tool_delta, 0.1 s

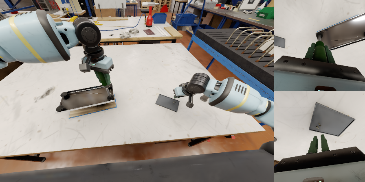R 264 479 365, -4 93 35, -99 0 -11, 12. L -156 305 327, 0 100 -1, -94 1 33, 31. Base. Camera 541, 0 76 65, 100 0 0

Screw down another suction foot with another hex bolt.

R500500500 L501499499500500500470 B500500500
